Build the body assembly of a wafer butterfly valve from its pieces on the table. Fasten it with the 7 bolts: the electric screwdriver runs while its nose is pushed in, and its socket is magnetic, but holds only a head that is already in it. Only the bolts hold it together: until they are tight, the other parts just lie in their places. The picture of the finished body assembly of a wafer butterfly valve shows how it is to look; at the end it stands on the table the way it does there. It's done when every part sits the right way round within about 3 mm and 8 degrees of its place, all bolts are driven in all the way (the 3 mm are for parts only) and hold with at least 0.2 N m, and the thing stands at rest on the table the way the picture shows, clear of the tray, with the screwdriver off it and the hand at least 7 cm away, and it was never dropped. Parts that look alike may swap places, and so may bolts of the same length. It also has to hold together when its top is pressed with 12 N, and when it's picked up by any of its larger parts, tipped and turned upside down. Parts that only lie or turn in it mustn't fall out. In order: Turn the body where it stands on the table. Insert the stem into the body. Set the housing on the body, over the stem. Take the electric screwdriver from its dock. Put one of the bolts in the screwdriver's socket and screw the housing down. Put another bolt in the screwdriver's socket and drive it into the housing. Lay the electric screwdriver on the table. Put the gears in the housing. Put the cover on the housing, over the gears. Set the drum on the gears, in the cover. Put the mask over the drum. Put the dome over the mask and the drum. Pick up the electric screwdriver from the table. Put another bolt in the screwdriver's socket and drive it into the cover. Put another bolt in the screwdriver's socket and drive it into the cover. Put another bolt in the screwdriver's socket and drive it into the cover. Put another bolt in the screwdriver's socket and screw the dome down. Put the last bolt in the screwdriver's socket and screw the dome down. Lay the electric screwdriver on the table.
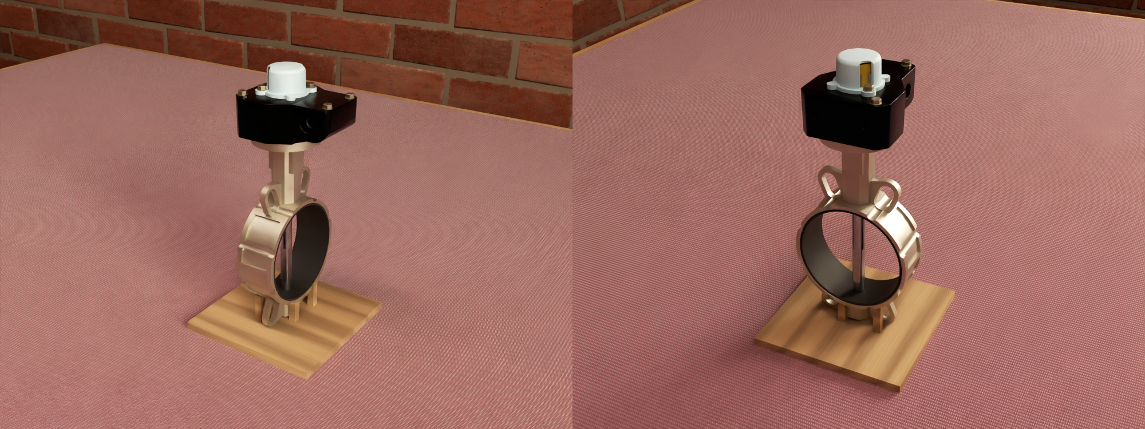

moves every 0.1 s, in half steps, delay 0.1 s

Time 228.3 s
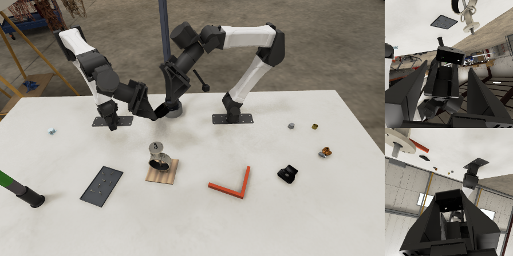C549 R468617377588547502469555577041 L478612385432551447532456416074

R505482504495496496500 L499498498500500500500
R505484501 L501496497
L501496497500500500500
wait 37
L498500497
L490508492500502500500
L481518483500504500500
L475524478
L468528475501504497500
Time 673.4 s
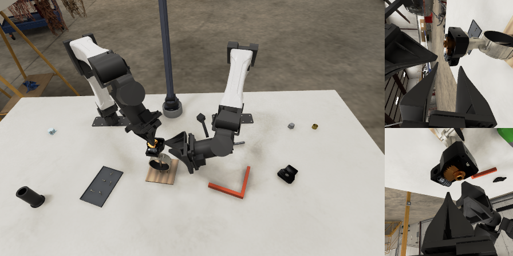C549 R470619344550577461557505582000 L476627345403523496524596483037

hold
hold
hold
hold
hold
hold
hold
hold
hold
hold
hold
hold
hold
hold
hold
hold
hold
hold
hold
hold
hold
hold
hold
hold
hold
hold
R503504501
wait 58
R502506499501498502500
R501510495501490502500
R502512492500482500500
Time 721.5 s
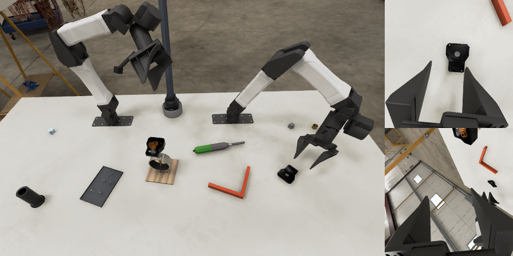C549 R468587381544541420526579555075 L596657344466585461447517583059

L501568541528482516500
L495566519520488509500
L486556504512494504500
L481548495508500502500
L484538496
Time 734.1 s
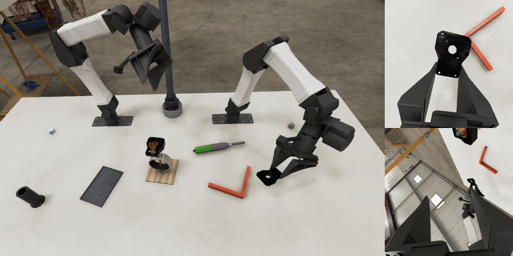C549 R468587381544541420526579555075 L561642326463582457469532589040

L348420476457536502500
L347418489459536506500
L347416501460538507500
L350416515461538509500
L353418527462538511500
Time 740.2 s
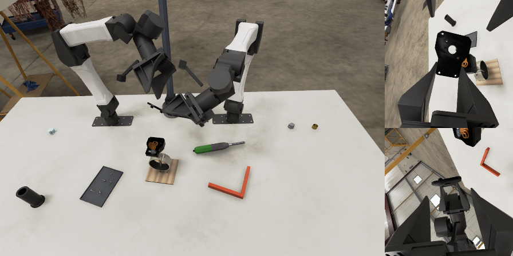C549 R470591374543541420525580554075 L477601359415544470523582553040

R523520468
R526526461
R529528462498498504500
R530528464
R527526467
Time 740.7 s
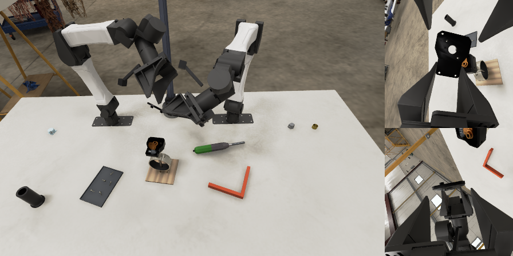C549 R472592370542539418526581553075 L477601359415544470523582553040

R526526470499496503500
R522524475
R521522480499496503500
R520520486
R515518491
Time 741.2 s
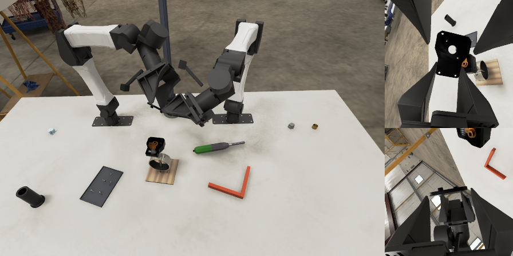C549 R474594366543539418526581552075 L477601359415544470523582553040

R509508495499498503500
R499498498500500500500
R497498499
hold
R497498499
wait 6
R497498499500500500493
hold
hold
R497498499500500500493
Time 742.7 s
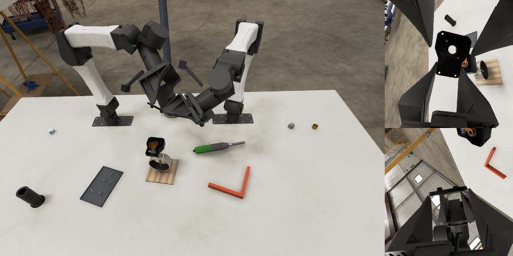C549 R475594366543538418526581552068 L477601359415544470523582553040

hold
R497498499500500500493
hold
hold
R497498499500502500493
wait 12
L499492503498502501518
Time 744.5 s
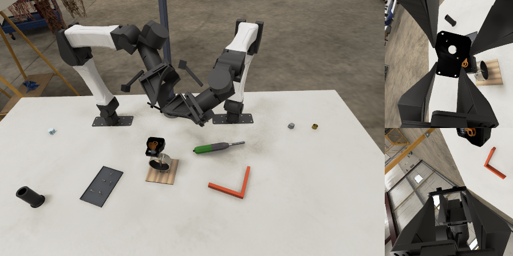C549 R475594366543539419526581552058 L477601359415544470523582553040

R496494498499502498500 L498494501
R497492499498502497500 L500496500498500501500
hold
R499492498
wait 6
L513484506
L529470513497502502500
L542462519
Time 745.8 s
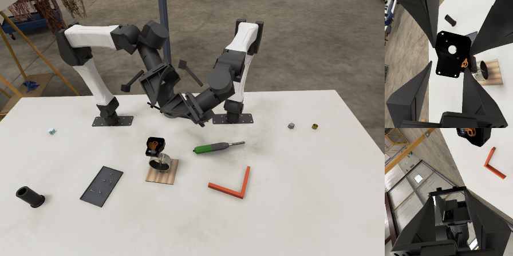C549 R475594366543539419526581552058 L477601359415544470523582553058

L552456525
L550450529
L541452534493506504500
L531460533
L522468529
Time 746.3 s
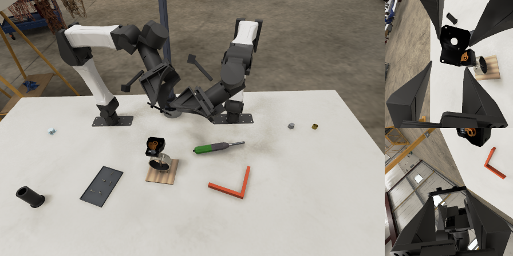C549 R475594366543539419526581552058 L485597360416543468522582553058

L516474523497506502500
hold
hold
hold
hold
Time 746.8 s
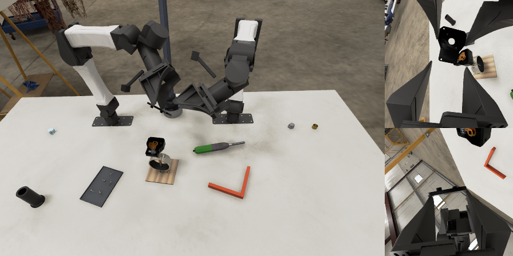C549 R475594366543539419526581552058 L487597362415544470523581553058

hold
hold
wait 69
R493496492501508495500 L502498496502500503500
R487498487504516491500 L500522477512498504500
R484504481508524486500 L498542462522498506500
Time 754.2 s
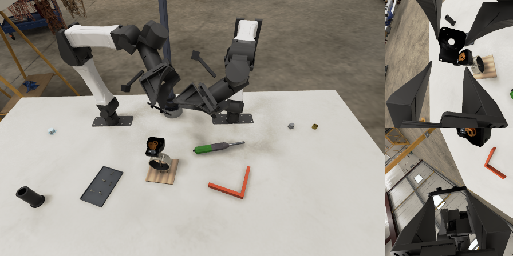C549 R475594366543539418526581552058 L487597362415544470523581553058

R483510480513532478500 L494560448531498509500
R481514476516538472500 L488576442541500510500
R482516478517542466500 L484582449548502513500
R482516478518544464500 L481574460550506517500
R484516477517546462500 L477568469549508520500
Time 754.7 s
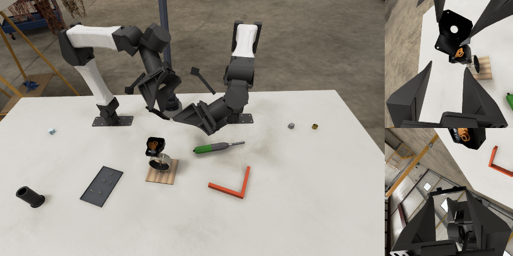C549 R473597363536541416542573554058 L486607354414546477521571567058

R484518477516548460500 L473564481550512521500
R484518477514548461500 L466560494551516523500
R483520480513548460500 L467558503551516523500
R485518479513550460500 L469556507552516525500
R485516479510550459500 L474554506549516524500
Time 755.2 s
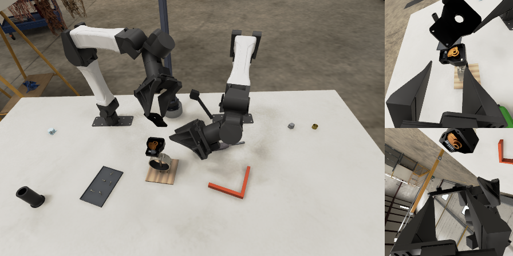C549 R472602361525544414566557548058 L481619350410542495519552583058

R485516479510550459500 L476552507548516522500
R483516480508550458500 L479548508545514520500
R483516480506550459500 L483544510541512518500
R485514479506550459500 L485538514534510514500
R488512479503550459500 L488532512529508513500
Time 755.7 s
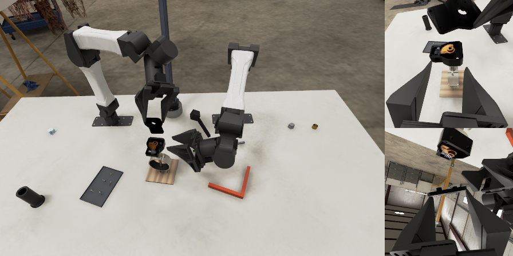C549 R470606358514546412586538534058 L478628350406534509521532592058

R487512478502550457500 L490524511522508510500
R487512478500550458500 L491520508520506509500
R486512476500550458500 L493516509
R487510475498548457500 L493512509
R486518476497548460500 L497506507507504503500
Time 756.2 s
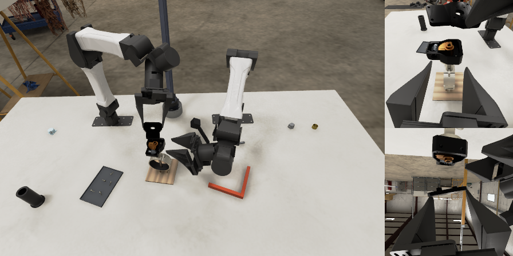C549 R469610356503547412598517513058 L477631350405529514522524595058

R482530478497546464500 L498496504502502503500
R488534477496542465500 L498494501499502503500
R499536475494538466500
R498532478493530472500
R495520484490522476500
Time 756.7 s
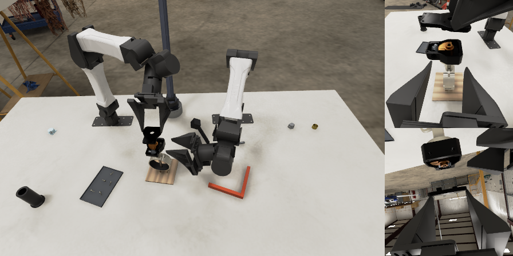C549 R468613354496547412600498494058 L477631350405529514521524595058

R493514488
R491510489492512486500
R491502489
R491492489
R495490491493506492500
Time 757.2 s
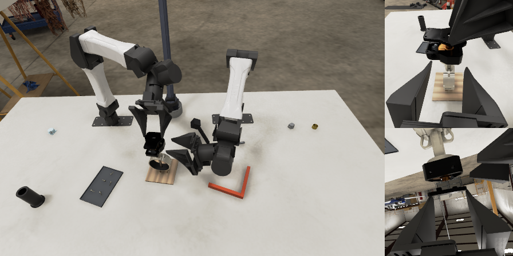C549 R468619354493548412599492487058 L477631350405529514521524595058

R500494496495502496500
R501494497496502498500
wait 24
L498494501
hold
hold
hold
hold
hold
hold
hold
hold
hold
hold
hold
hold
hold
hold
hold
R497494495498500497500
R497498495500496496500
R497500495
R495504496
R493502497
R493496497
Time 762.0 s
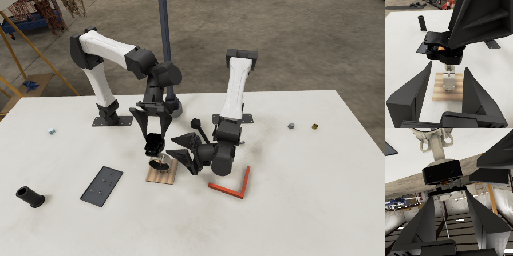C549 R469620353494548412599492488058 L477631350405529514521524595058

R496492498
R499492498498500497500
R501492497
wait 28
R498492497
R495490496500498496500
R495490496499498494500
R495492496
R493494497
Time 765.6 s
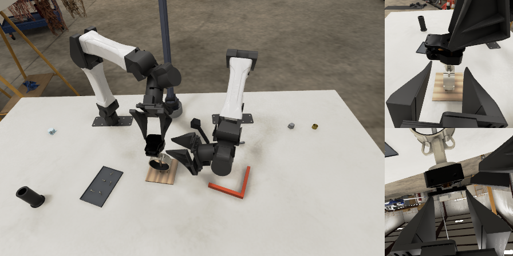C549 R468622353494548413599492489058 L477631350405529514522524595058

hold
R495494499
R496494498
R496494498
R496494498
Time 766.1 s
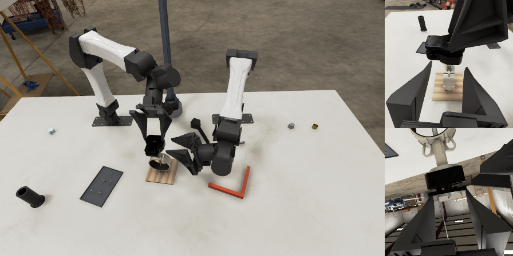C549 R468622353495548413599492489058 L477631350405529514522524595058

R496498498501500497500
R496504500503498498500
R497506502
R497508502
R503510498504498500500
R512514493504498500500
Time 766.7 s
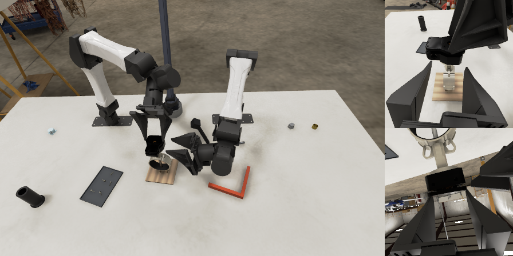C549 R468623353495549413599492490058 L477631350405529514522524595058

R512518493508498502500
R505522497511498507500
R502524496512498509500
R502524499515498510500
R501520502514500508500
R502518503515504505500
R504518502515506502500
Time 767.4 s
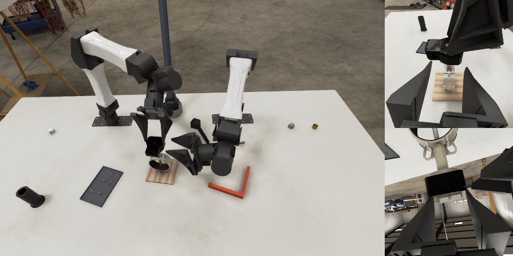C549 R469625353494551414599494490058 L477631350405529514522524595058

R504516502515508502500
R500512504513502502500
R497508507508494502500
R493506509505490501500
R492506510
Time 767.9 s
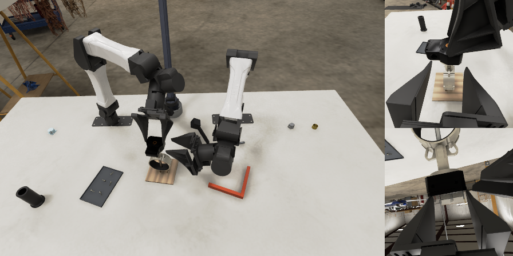C549 R469625353491554416599497487058 L477631350405529514522524595058

R492506510507492500500
hold
hold
hold
hold
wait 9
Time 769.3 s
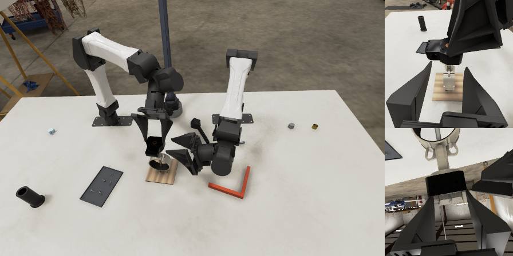C549 R469625353493554416599497489058 L477631350405529514522524595058

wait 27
R494502506503498501500
R497496502500500500517
R498494501497502499500
hold
R499494498
